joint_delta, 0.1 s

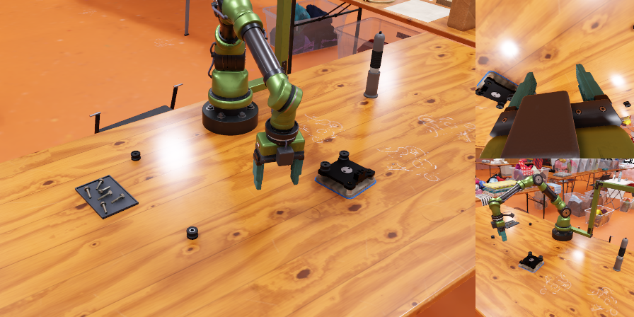R joints 38 40 24 80 -39 84 -14, 434 -182 108, -11 5 -99, -38 -93 -1, 75. Camera 1199 -852 815, -68 50 -54, 59 81 1

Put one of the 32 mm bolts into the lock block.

R551514492474491530484505
